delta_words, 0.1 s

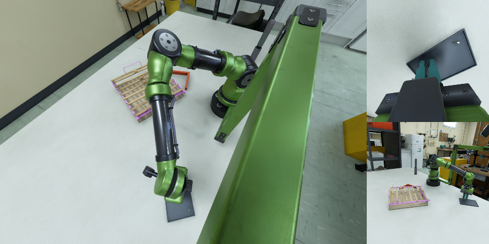R -10 510 10, 9 100 -2, -17 0 -99, 11. Camera 528, 0 88 47, 100 0 0

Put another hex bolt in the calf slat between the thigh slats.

R left 1 up 6 tipnear 1 tipright 5
